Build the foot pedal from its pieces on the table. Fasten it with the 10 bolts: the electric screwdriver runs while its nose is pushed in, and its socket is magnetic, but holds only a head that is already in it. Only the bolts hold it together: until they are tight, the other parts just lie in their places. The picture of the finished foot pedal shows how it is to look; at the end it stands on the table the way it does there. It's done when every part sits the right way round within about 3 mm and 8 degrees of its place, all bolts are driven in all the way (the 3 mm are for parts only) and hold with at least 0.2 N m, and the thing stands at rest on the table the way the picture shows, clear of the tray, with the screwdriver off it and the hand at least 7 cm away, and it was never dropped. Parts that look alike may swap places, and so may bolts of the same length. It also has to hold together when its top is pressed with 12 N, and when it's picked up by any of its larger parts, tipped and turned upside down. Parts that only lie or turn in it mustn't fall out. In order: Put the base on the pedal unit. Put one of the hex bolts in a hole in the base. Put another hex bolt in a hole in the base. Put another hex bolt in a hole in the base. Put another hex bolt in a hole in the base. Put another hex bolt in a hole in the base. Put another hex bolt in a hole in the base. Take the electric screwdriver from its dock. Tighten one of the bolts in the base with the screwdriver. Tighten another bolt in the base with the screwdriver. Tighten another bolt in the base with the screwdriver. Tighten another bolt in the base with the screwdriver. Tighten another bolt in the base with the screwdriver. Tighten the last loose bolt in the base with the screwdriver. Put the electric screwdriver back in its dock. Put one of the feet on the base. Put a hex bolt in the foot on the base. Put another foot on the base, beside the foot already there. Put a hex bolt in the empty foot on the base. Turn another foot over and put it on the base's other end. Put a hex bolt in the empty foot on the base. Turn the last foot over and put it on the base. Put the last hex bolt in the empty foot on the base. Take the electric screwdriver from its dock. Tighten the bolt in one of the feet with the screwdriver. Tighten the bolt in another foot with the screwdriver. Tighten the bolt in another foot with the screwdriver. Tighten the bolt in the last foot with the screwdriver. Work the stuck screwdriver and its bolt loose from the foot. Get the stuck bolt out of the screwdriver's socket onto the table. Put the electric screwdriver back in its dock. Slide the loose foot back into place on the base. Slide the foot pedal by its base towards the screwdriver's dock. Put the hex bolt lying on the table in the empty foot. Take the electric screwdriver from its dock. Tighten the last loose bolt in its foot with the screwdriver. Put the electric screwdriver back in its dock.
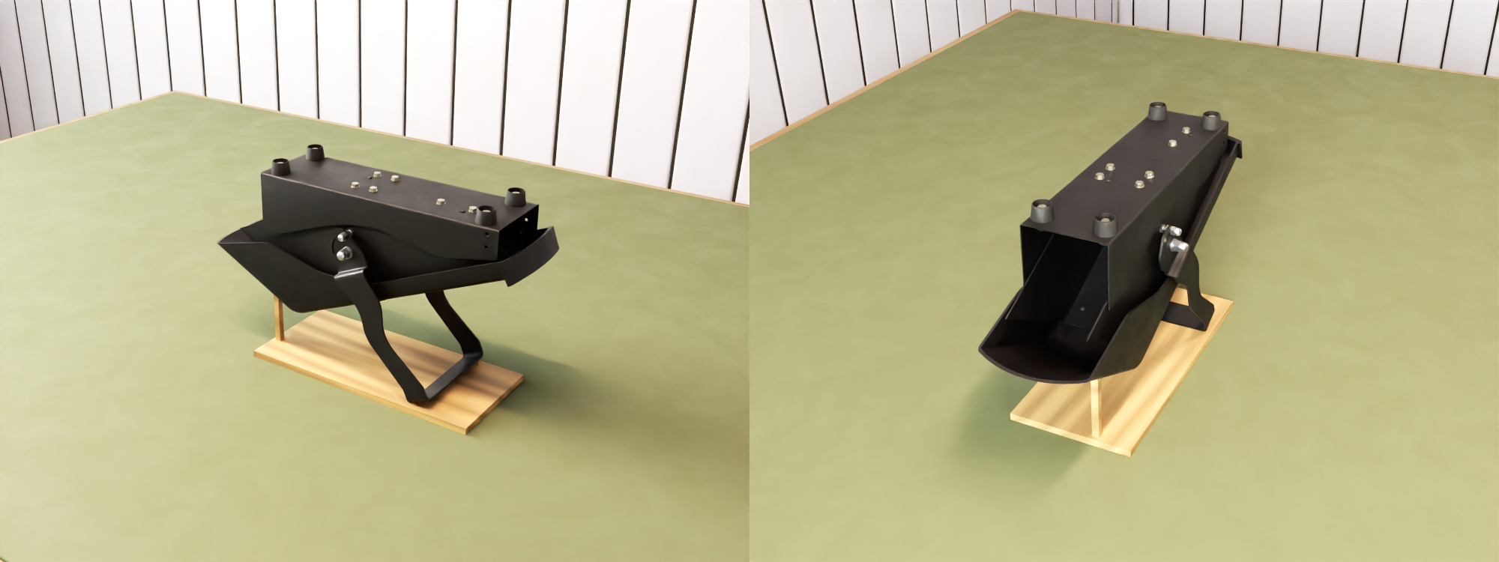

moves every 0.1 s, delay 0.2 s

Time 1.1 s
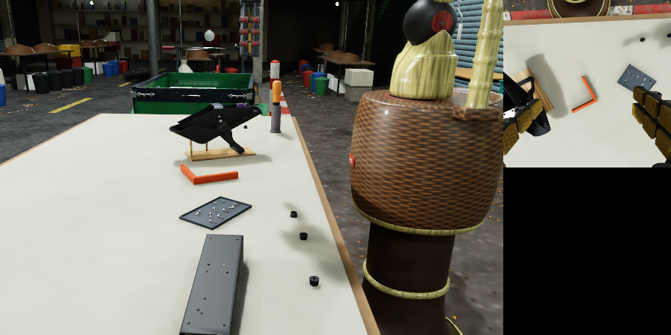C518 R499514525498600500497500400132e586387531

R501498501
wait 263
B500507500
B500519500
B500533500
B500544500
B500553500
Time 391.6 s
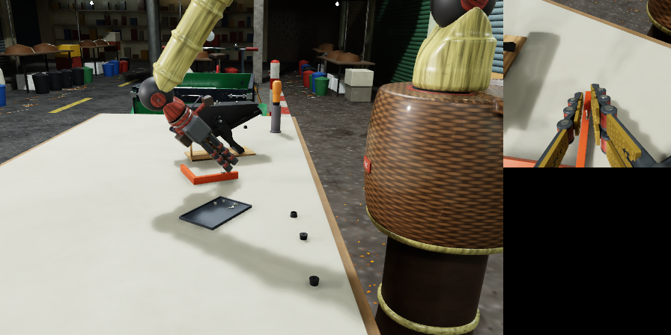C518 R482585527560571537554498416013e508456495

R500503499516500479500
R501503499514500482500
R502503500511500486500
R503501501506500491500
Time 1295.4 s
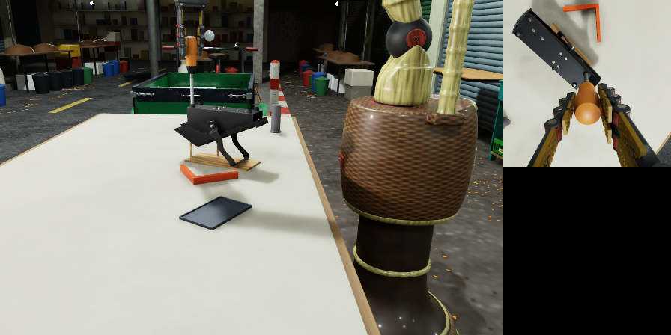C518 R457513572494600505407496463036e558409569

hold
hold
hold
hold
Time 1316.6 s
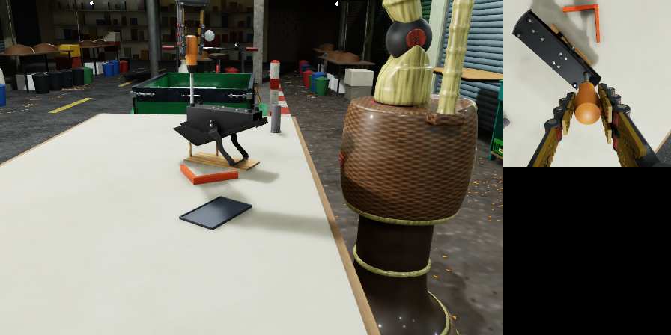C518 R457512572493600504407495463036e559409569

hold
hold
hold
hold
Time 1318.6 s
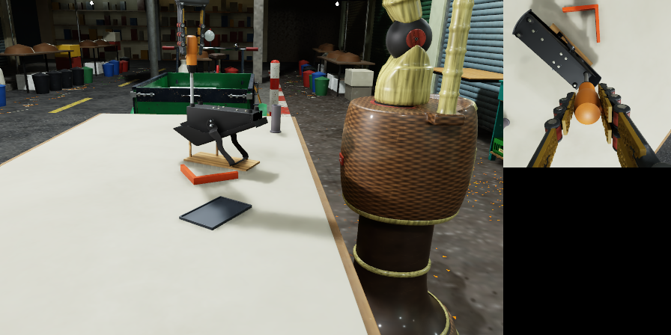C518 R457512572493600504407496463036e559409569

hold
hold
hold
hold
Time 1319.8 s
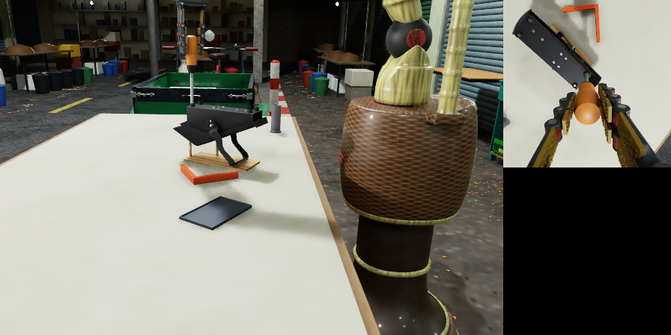C518 R457512572493600504407495463036e559409569

hold
hold
hold
hold
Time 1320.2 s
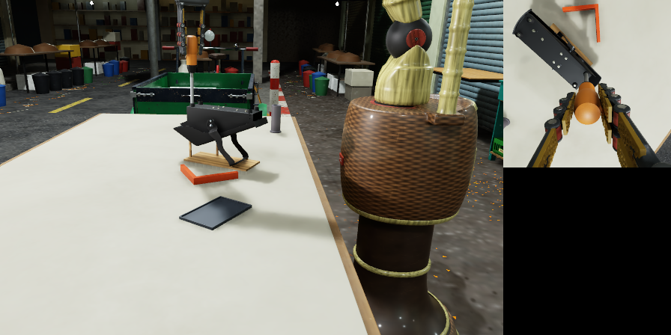C518 R457512572493600504407496463036e559409569

hold
hold
hold
hold
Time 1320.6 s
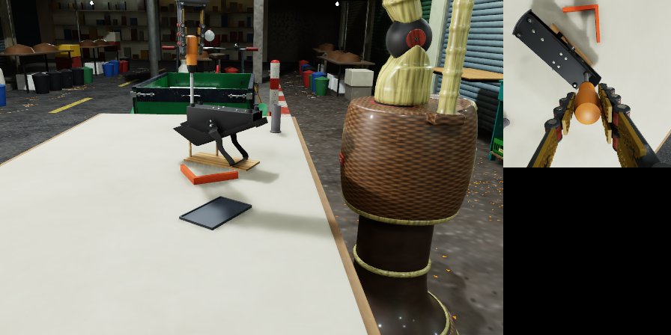C518 R457512572493600504407495463036e559409569

hold
hold
hold
hold
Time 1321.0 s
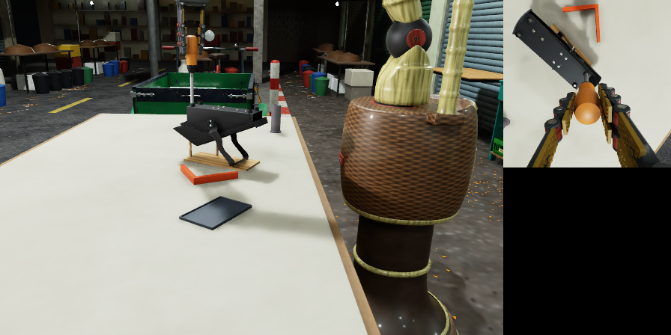C518 R457512572493600504407496463036e559409569

hold
hold
hold
hold
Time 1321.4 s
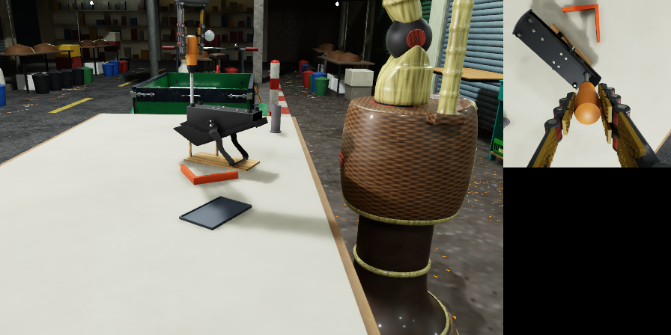C518 R457512572493600504407495463036e559409569

hold
hold
hold
hold
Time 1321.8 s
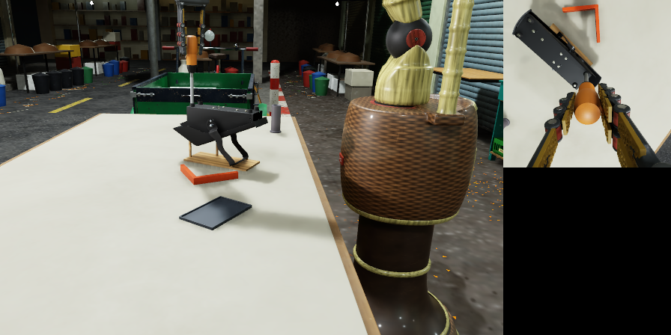C518 R457512572493600504407495463036e559409569

hold
hold
hold
hold
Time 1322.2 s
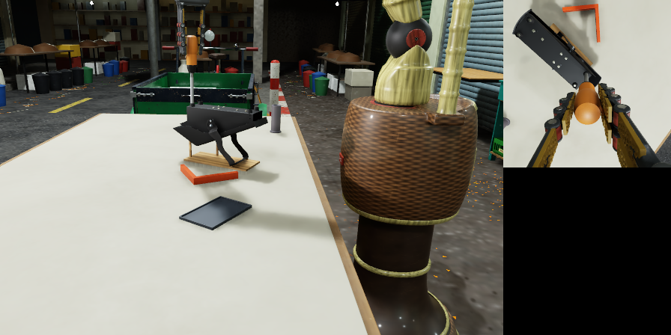C518 R457512572493600504407495463036e559409569

hold
hold
hold
hold
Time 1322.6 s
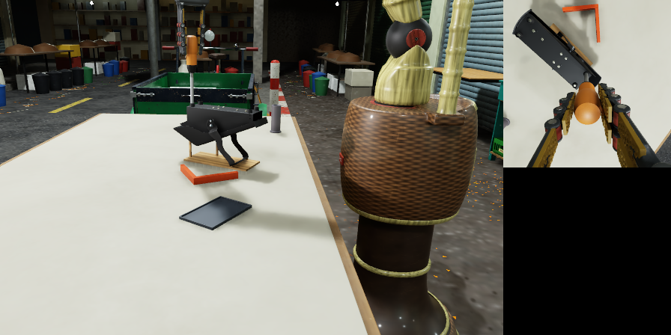C518 R457512572493600504407495463036e559409569

hold
hold
hold
hold
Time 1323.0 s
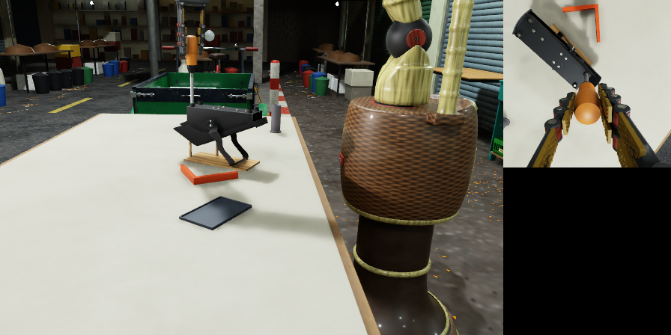C518 R457512572493600504407496463036e559409569

hold
hold
hold
hold
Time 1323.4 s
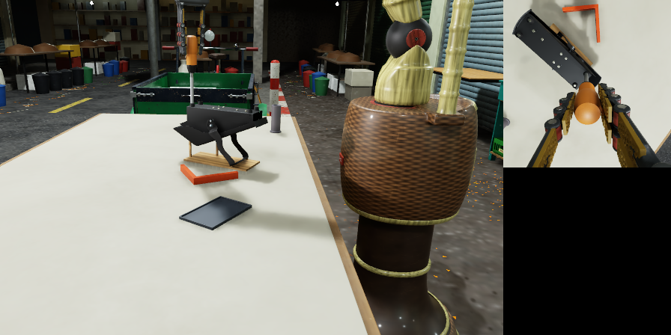C518 R457512572494600504407496463036e559409569

hold
hold
hold
hold
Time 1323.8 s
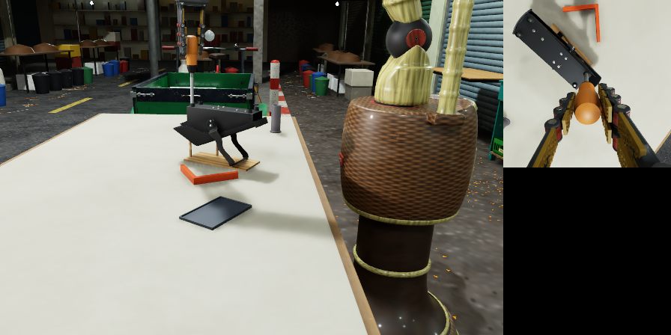C518 R457512572493600505407496463036e559409569

hold
hold
hold
hold
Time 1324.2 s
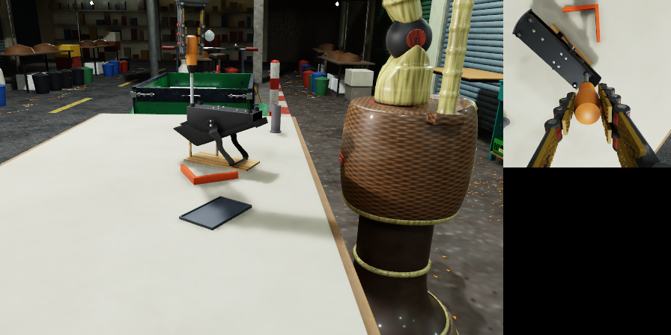C518 R457512572493600504407496463036e559409569

hold
hold
hold
hold
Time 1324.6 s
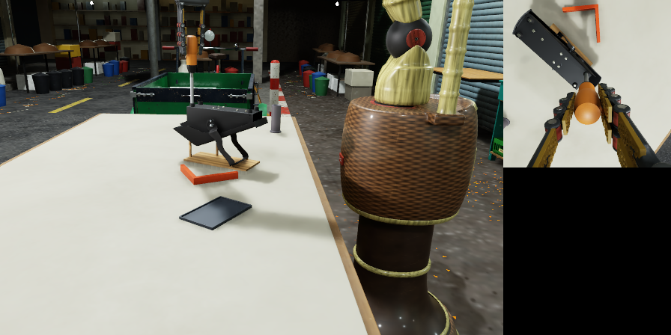C518 R457512572493600504407495463036e559409569

hold
hold
hold
hold
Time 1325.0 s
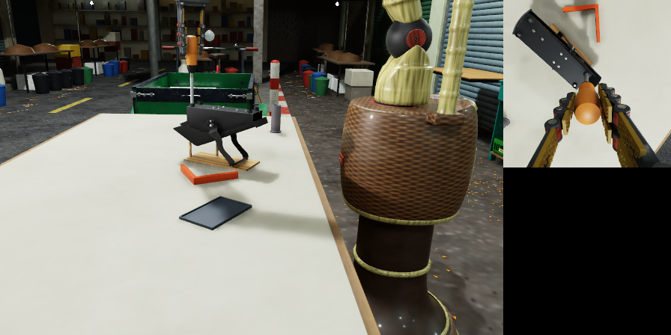C518 R457512572493600504407496463036e559409569

hold
hold
hold
hold
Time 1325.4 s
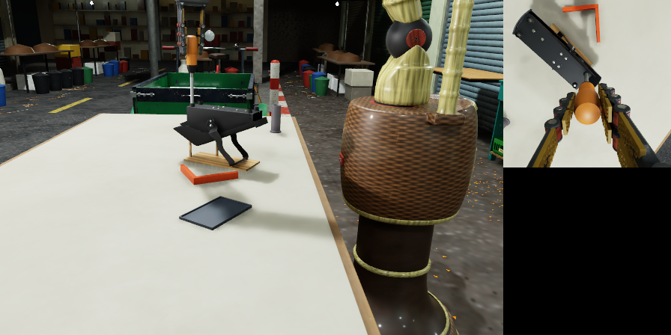C518 R457512572493600504407496463036e559409569

hold
hold
hold
hold
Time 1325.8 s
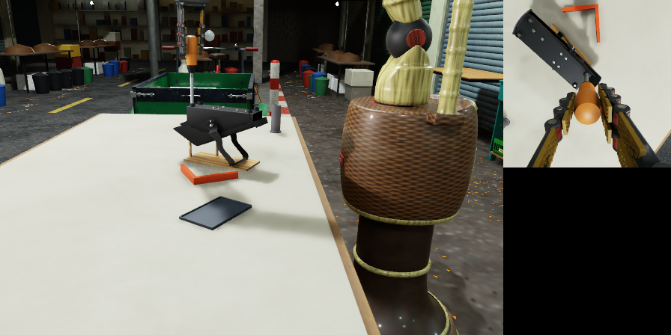C518 R457512572493600504407495463036e559409569

hold
hold
hold
hold
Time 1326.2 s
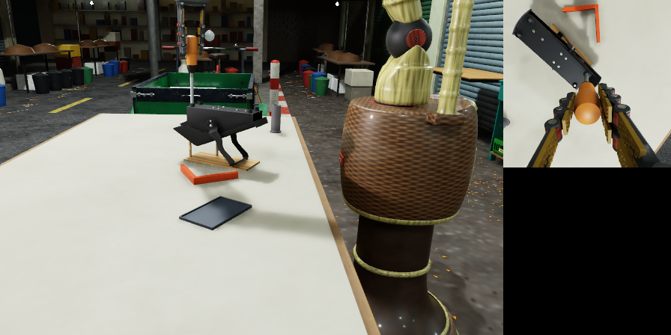C518 R457512572493600504407495463036e559409569

hold
hold
hold
hold
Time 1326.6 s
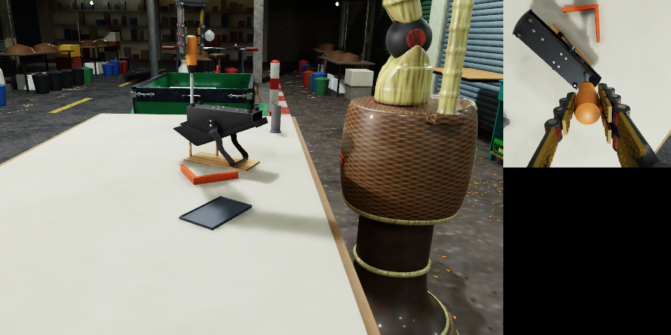C518 R457512572493600504407496463036e559409569

hold
hold
hold
hold
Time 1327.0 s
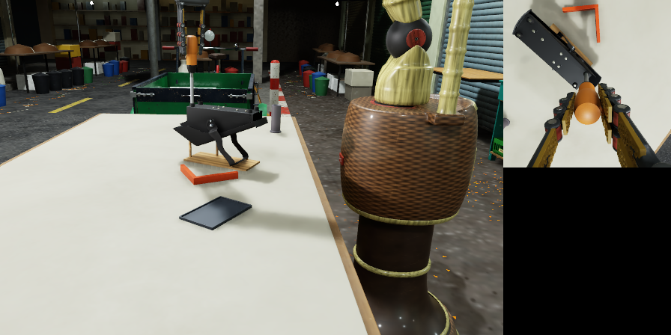C518 R457512572493600504407495463036e559409569

hold
hold
hold
hold
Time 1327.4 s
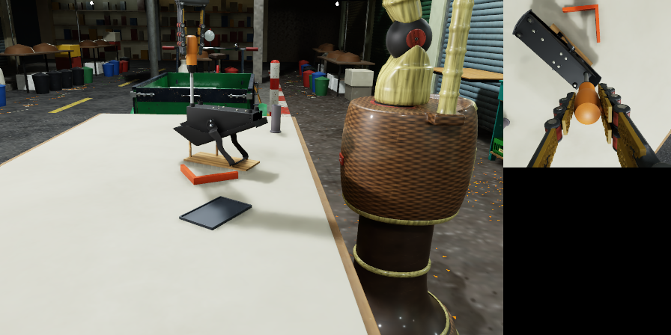C518 R457512572494600504407496463036e559409569

hold
hold
hold
hold
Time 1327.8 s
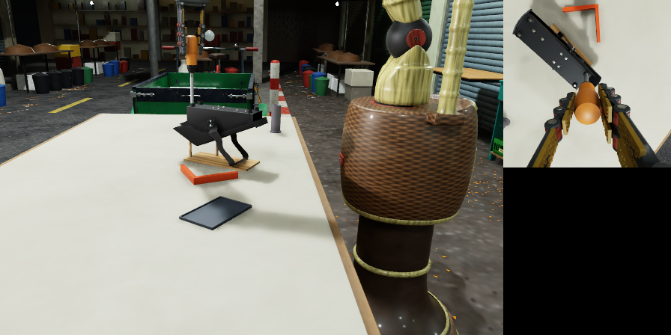C518 R457512572493600504407496463036e559409569

hold
hold
hold
hold
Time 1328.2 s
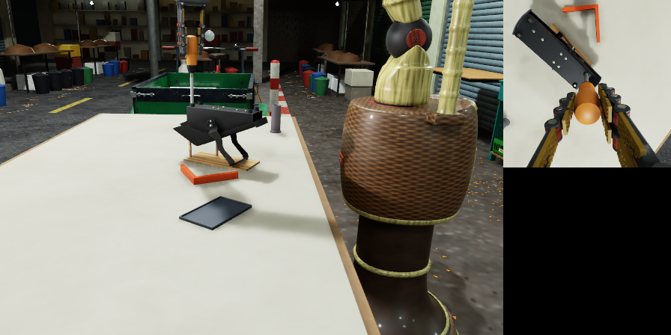C518 R457512572493600504407495463036e559409569

hold
hold
hold
hold
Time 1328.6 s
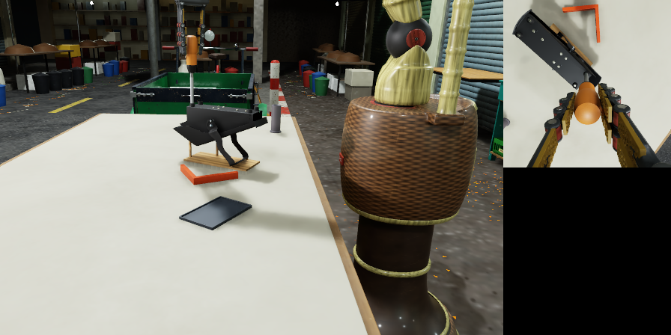C518 R457512572493600504407496463036e559409569

hold
hold
hold
hold
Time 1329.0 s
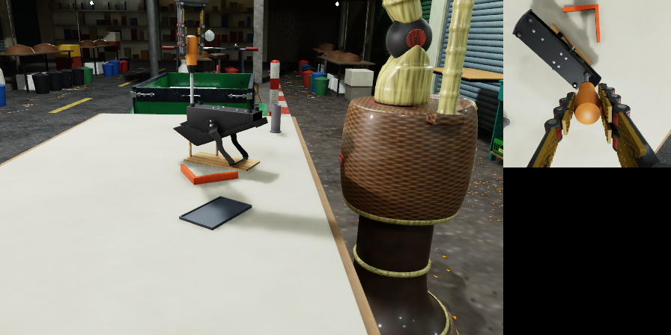C518 R457512572493600504407496463036e559409569

hold
hold
hold
hold
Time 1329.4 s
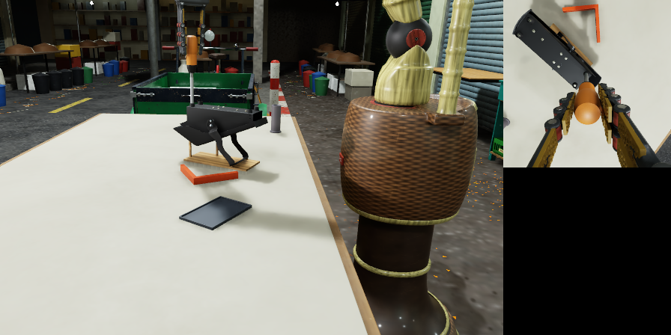C518 R457512572493600504407496463036e559409569

hold
hold
hold
hold
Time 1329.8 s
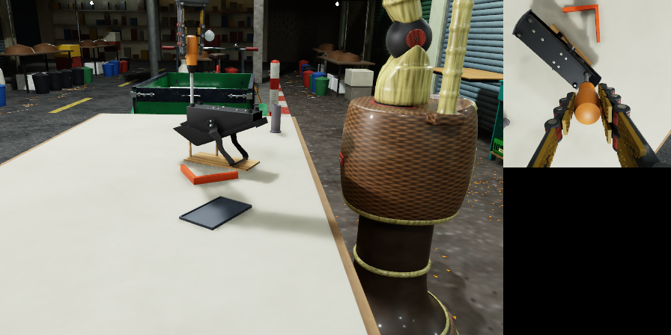C518 R457512572493600504407495463036e559409569

hold
hold
hold
hold
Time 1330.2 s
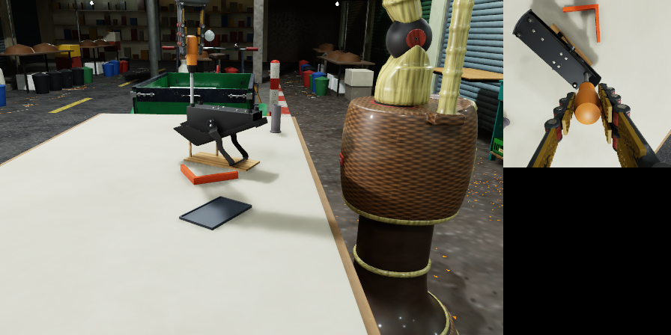C518 R457512572493600504407496463036e559409569

hold
hold
hold
hold
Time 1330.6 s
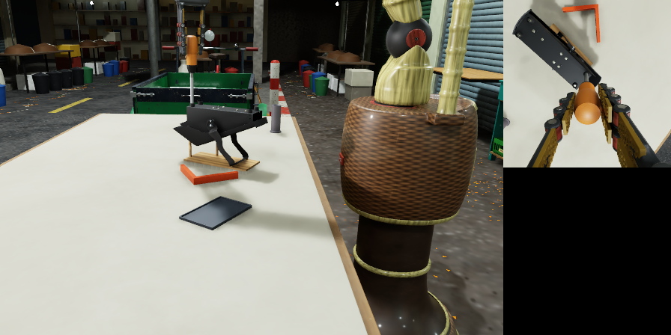C518 R457512572493600504407495463036e559409569

hold
hold
hold
hold
